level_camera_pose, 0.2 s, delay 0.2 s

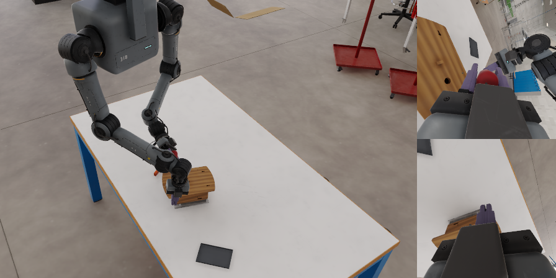R -118 1359 1187, -18 98 1, -97 -18 -15, 2. L -119 1277 1355, 50 27 -82, -39 -78 -49, 39. Base. Camera 2277, 2 64 77, 100 -3 0
R470840547482598501403482485002 L470819589550527418461422451039 B500500500

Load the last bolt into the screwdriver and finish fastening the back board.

R470840547482598501403482485009 L470819589550527418461422451000
